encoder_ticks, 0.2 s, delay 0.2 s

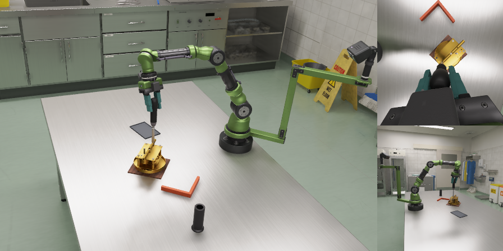R joints 56 26 6 68 -26 114 -150, 320 -313 284, 12 25 -96, 89 -46 -1, 38. Camera 1715 333 1079, -82 -28 -50, -36 93 7
2680,2342,2120,2817,1758,3348,342,38

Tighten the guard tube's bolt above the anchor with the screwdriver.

2681,2341,2120,2825,1763,3339,344,0
